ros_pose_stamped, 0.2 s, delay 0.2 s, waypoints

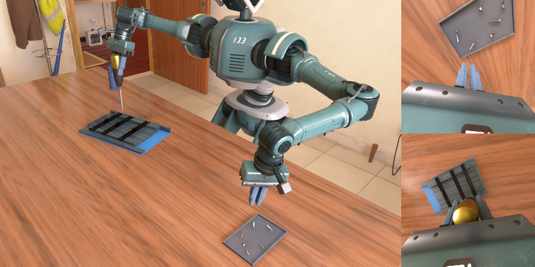R 415 -303 221, 33 3 -94, 10 -99 0, 37. L 449 429 64, -1 -16 -99, 79 -61 9, 8. Base. Camera 1020 807 647, -60 -63 -50, -73 69 2
right_pose: {position: {x: 0.4149, y: -0.3031, z: 0.2213}, orientation: {x: -0.984, y: -0.052, z: -0.168, w: 0.008}}
right_gripper: {position: 0.0371}
left_pose: {position: {x: 0.4489, y: 0.4294, z: 0.0636}, orientation: {x: 0.895, y: 0.438, z: -0.038, w: 0.070}}
left_gripper: {position: 0.0076}
base: {forward: 0.0000, left: 0.0000, turn_left: 0.000}

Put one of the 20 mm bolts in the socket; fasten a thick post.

right_pose: {position: {x: 0.4149, y: -0.3031, z: 0.2173}, orientation: {x: -0.985, y: -0.050, z: -0.167, w: 0.008}}
right_gripper: {position: 0.0000}
left_pose: {position: {x: 0.4477, y: 0.4837, z: 0.0442}, orientation: {x: 0.823, y: 0.568, z: -0.003, w: 0.002}}
left_gripper: {position: 0.0086}
base: {forward: 0.0000, left: -0.0001, turn_left: 0.000}
